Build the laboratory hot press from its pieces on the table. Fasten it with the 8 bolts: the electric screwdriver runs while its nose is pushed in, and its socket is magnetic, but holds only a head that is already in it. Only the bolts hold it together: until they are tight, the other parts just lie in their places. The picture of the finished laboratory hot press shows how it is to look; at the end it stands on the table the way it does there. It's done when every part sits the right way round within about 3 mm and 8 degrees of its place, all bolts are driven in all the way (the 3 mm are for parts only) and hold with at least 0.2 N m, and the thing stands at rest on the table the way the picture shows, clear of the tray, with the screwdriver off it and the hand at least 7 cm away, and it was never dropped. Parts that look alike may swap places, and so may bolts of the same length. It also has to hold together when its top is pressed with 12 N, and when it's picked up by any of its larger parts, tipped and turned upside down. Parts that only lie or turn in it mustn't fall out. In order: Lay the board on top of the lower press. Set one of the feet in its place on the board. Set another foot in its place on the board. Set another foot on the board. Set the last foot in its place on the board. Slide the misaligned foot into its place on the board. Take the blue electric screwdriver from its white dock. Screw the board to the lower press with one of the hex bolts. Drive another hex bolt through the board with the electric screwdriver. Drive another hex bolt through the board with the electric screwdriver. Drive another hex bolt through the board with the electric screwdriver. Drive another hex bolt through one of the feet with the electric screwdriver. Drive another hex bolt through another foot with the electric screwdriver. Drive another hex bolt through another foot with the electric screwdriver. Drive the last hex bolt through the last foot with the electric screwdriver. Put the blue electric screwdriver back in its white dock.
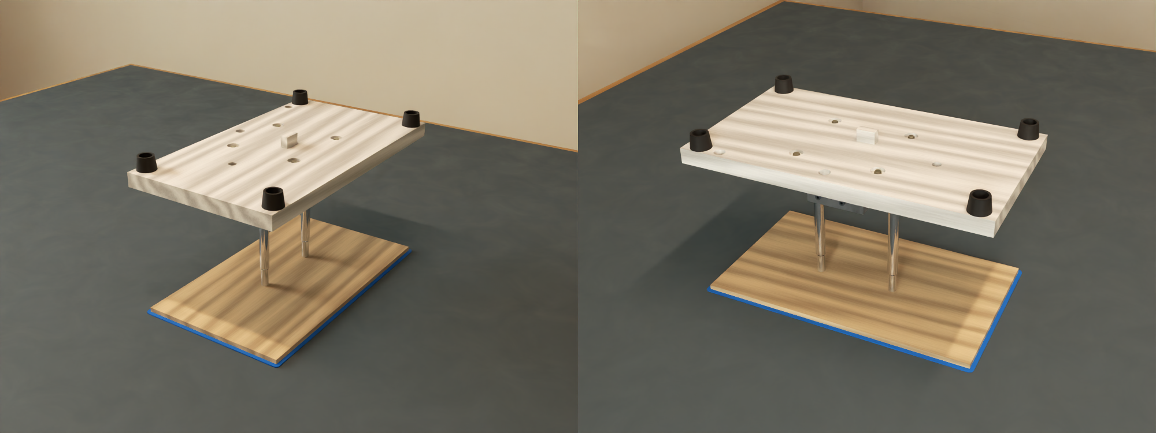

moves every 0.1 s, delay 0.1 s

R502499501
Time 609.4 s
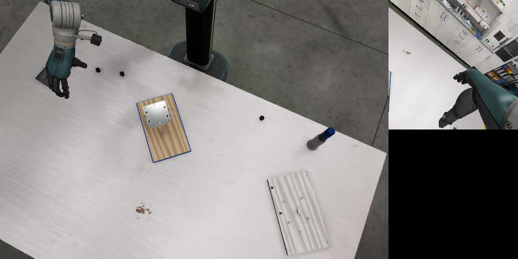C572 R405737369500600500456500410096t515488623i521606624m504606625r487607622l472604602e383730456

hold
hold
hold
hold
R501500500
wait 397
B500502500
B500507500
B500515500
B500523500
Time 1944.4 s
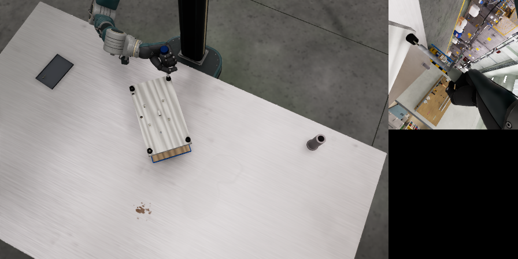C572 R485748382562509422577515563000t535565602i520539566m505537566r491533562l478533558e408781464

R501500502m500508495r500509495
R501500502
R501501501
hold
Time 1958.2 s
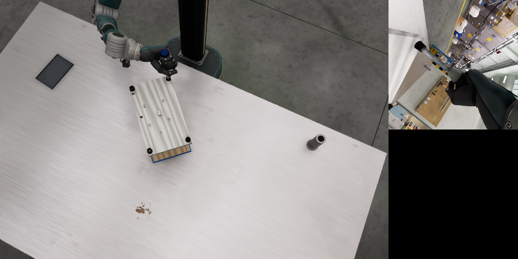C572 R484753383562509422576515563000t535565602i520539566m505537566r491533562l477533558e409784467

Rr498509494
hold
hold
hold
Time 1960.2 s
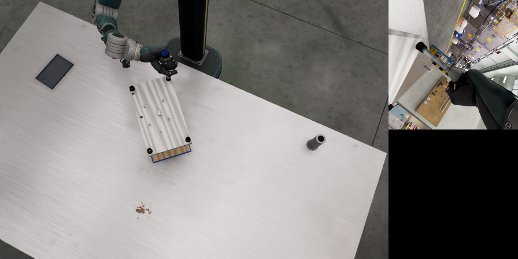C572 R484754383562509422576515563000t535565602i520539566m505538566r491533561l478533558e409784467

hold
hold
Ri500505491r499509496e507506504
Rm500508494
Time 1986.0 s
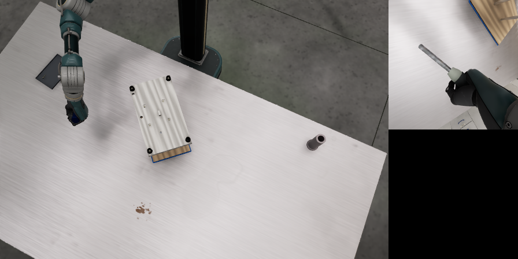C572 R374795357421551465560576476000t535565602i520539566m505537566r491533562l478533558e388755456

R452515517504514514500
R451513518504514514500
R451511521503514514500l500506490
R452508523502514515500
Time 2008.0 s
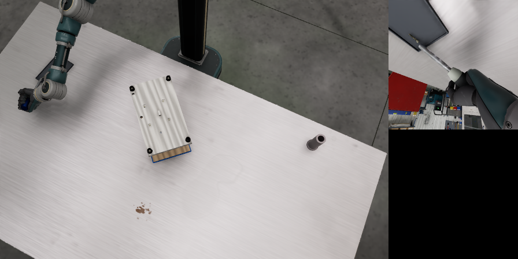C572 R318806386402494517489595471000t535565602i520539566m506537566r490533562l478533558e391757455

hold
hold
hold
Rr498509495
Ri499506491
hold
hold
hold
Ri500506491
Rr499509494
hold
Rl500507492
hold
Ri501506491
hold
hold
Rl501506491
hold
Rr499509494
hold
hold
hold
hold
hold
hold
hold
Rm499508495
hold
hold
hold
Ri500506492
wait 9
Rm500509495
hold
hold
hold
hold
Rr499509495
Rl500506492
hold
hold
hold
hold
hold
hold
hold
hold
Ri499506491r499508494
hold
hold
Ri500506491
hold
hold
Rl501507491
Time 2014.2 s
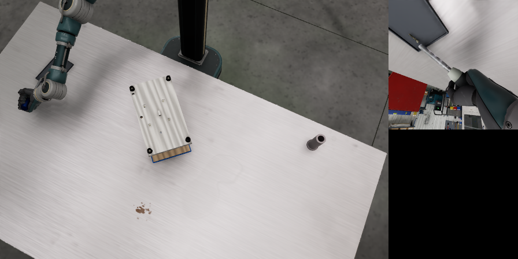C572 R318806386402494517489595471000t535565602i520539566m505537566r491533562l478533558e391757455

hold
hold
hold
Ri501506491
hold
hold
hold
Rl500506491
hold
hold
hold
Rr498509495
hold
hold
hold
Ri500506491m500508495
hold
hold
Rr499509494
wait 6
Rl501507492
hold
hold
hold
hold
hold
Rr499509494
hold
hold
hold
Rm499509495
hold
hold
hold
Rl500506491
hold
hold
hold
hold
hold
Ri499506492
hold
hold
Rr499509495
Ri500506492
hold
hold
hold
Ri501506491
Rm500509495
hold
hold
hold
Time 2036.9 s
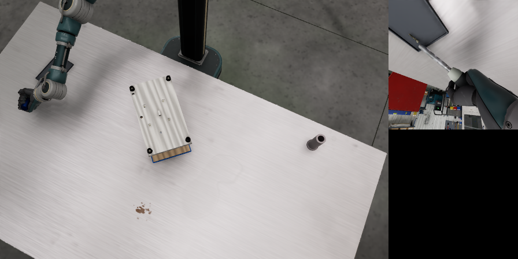C572 R318806386402494518488595471000t535565602i520539566m506537566r491533562l478533558e391757455

R500501504500502500500
R501501503
R501501504500501500500
R501500505500502500500r499509495
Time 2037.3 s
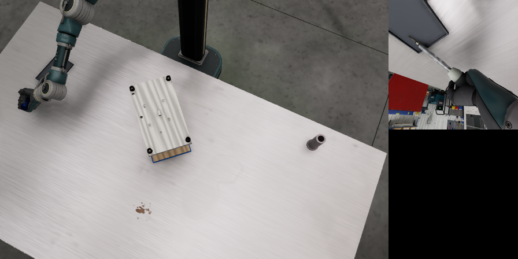C572 R317807387402493520487595471000t535565602i520539566m506537566r491533562l478533558e392757454

R501500505
R502499505500502499500
R501499506500503499500
R501498506
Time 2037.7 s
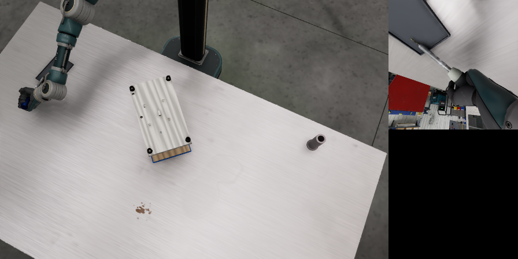C572 R317807389403493523487595472000t535565602i520539566m506537566r491534562l478533558e392757454

R502498505499502500500
R502498507499503500500
R502498508500504500500l500506492
R503499509500503500500
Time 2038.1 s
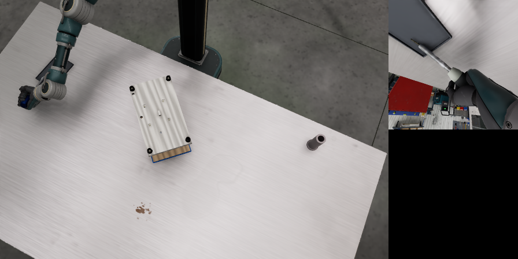C572 R317807392404493527486595472000t535565602i520539566m506537566r491534562l478533558e392757454

R503498511500504500500
R503498513500504500500
R504498513500505500500m499508495
R504498514500505500500
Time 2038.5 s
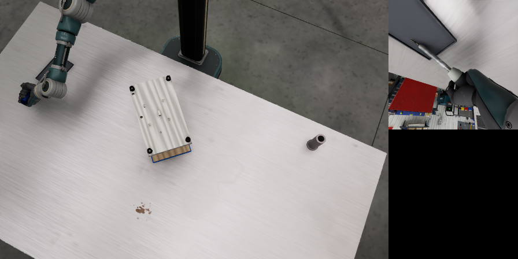C572 R318807396406493532484595473000t535565602i520539566m505537566r491534562l478533558e390758457

R503498513499505500500r499508494
R503499513499504500500
R502499511500504500500
R502499510500504500500
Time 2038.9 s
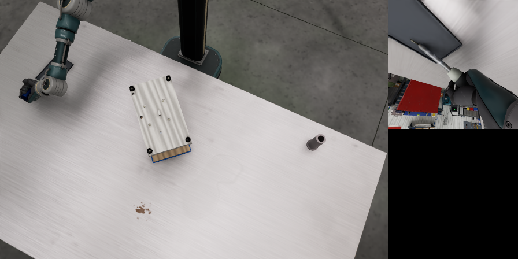C572 R319807401408493538482595474000t535565602i520539566m505537566r491533562l478533558e388759460

R502499507500503500500
R502499506500502500500
R501498504m500508495
R501498502499501500500
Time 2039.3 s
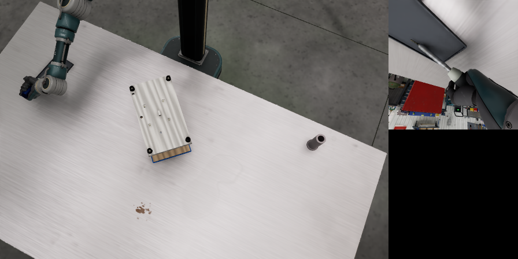C572 R319807404409493541481595475000t535565602i520539566m505537566r491533562l478533558e387759461

hold
Rl501507491
hold
hold
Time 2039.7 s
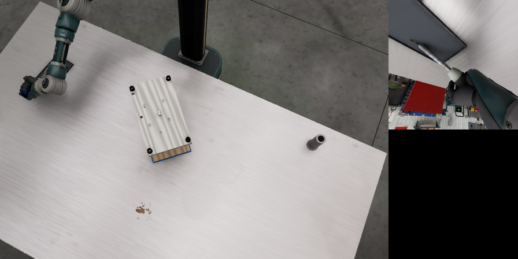C572 R319807404409493542481595475000t535565602i520539566m505537566r491533562l478533558e387759461

hold
hold
Rr498509495
hold
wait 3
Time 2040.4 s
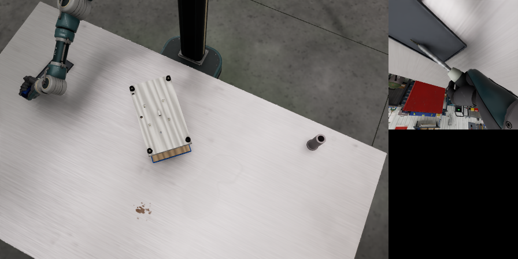C572 R319807404409493542481595475000t535565602i520539566m506537566r490534562l478533558e388759461

hold
Ri500506492
Rm500509495
Rr499509494
hold
Rl500506492
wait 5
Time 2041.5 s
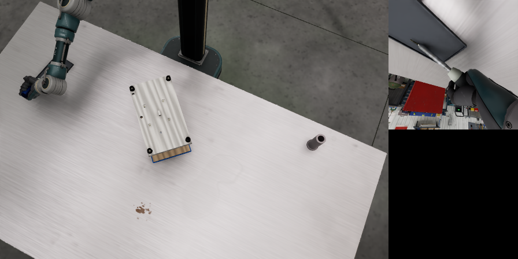C572 R319807404409493542481595475000t535565602i520539566m506537566r491533562l478533558e388759461

hold
Rl500506491
Rr499509494
hold
hold
hold
hold
Rl501506491
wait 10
R501499503499502500500
R500500506499504500500
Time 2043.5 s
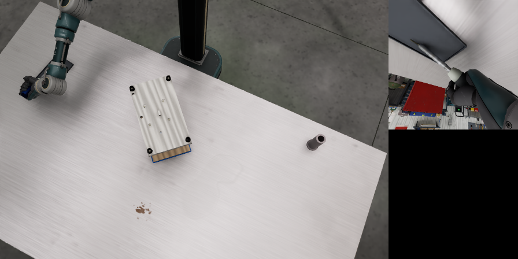C572 R319807404410493543481595475000t535565602i520539566m506537566r491533562l478533558e388759461

R499500507500505500500
R500499508500505500500
R501499509499504500500
R501499511499504501500
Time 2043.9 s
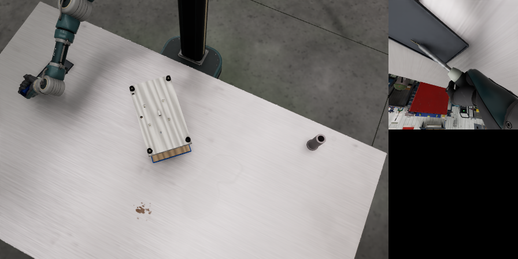C572 R319807407413493548480595476000t535565602i520539566m506537566r491533562l478533558e388759460

R502499512
R504498512499502500500m499509495
R505499513e491500511
R505500513
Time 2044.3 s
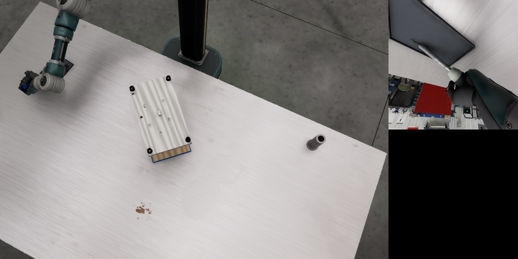C572 R320807412414494551479595477000t535565602i520539566m505537566r491533562l478533558e385760464

R506499512500501501500
R506499511
R505499508
R504499507
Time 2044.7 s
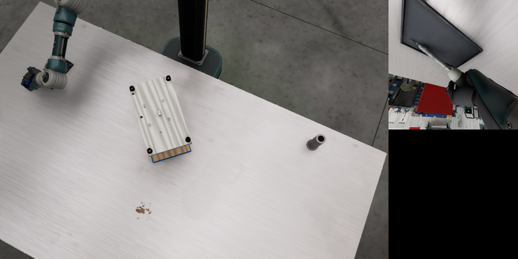C572 R321807416415493552479595478000t535565602i520539566m505537566r491533562l478533558e383760469

R503499505
R502499504
hold
hold
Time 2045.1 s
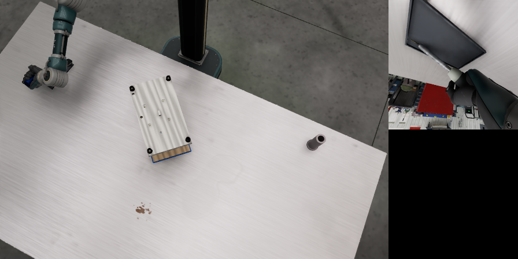C572 R322807418415493552479595478000t535565602i520539566m505537566r491533562l478533558e382760471

Rl501507492
hold
hold
hold
Rm500508495
Rl500506491
hold
hold
hold
hold
hold
hold
hold
Ri501506492
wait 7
Ri500506492
hold
hold
hold
hold
hold
Rm500508495
hold
hold
hold
hold
hold
Rr500509494
hold
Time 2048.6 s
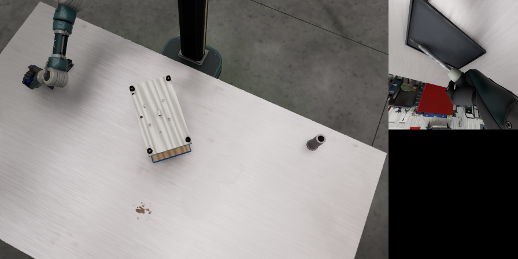C572 R322807418415493552479595478000t535565602i520539566m506537566r491534562l478533558e382760471

hold
R502499501
Ri500506492r499508494
hold
R502499501r498508494
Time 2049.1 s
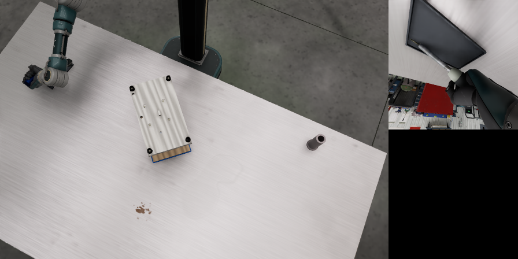C572 R322807418415493552479595478000t535565602i520539566m506537566r491533562l478533558e382760471

R503499501499499500500
R506500500499496500500l501506491
R510500498499492501500
R513500495499489501500
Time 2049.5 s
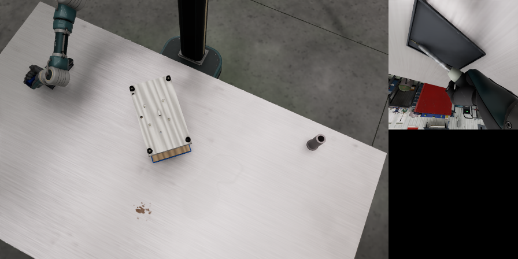C572 R324807417412493547480595476000t535565602i520539566m506537566r491533562l478533558e381761474

R516500493499488500500
R516500492499487500500
R517500493499486501500r499509495
R515500495499486501500
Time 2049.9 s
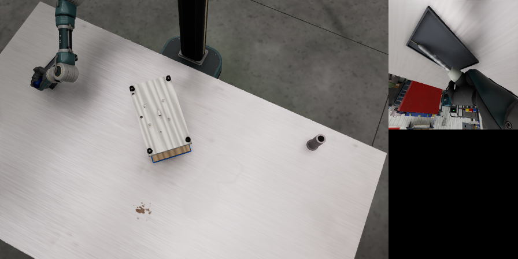C572 R329807413405494530485595473000t535565602i520539566m506537566r491533562l478533558e378761479

R514500497499487501500
R513500499499487501500
R514500500499486500500l500506491
R514500501499486500500
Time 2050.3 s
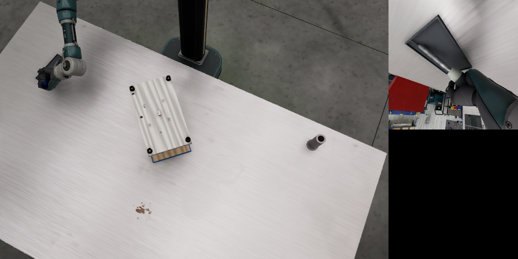C572 R335807410401494511491595470000t535565602i520539566m506537566r491533562l478533558e376761486

R513500502500486501500
R512501502500488501500
R509501502499490500500
R506501502
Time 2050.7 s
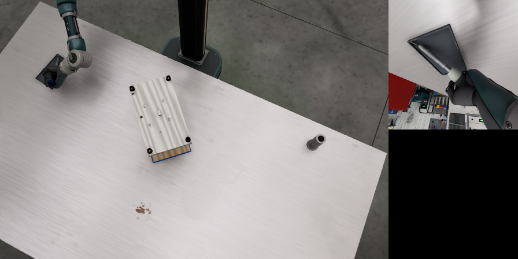C572 R339807409400493494496595469000t535565602i520539566m506537566r491533562l478533558e373759492

hold
hold
Rm499509496
R501501502499500500500
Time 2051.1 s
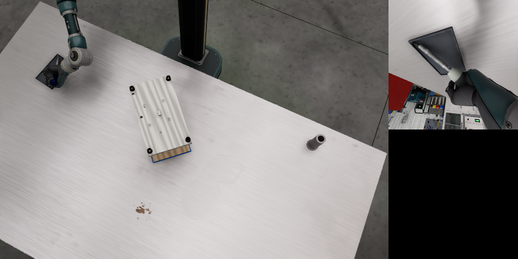C572 R339807410401494492496595469000t535565602i520539566m505537566r491533562l478533558e373759493

hold
hold
hold
Rl501507492
hold
